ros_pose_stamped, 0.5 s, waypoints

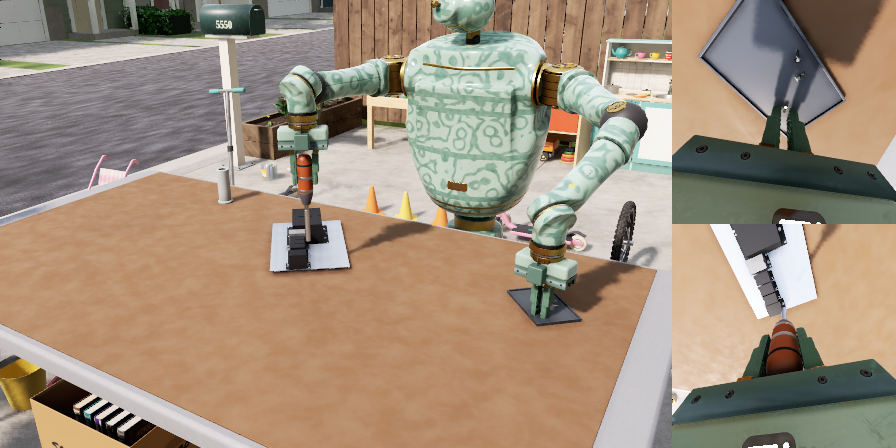R 631 -181 228, 1 1 -100, -51 86 0, 35. L 581 363 15, 0 0 -100, 21 98 0, 10. Base. Camera 1736 634 662, -77 -51 -37, -54 84 -3
right_pose: {position: {x: 0.6308, y: -0.1809, z: 0.2284}, orientation: {x: -0.262, y: 0.965, z: 0.004, w: 0.006}}
right_gripper: {position: 0.0351}
left_pose: {position: {x: 0.5806, y: 0.3634, z: 0.0151}, orientation: {x: -0.105, y: -0.995, z: 0.002, w: 0.002}}
left_gripper: {position: 0.0102}
base: {forward: 0.0000, left: 0.0000, turn_left: 0.000}

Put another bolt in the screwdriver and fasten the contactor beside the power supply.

right_pose: {position: {x: 0.6307, y: -0.1807, z: 0.2293}, orientation: {x: -0.262, y: 0.965, z: 0.004, w: 0.006}}
right_gripper: {position: 0.0000}
left_pose: {position: {x: 0.5806, y: 0.3639, z: 0.0147}, orientation: {x: -0.104, y: -0.995, z: 0.002, w: 0.001}}
left_gripper: {position: 0.0002}
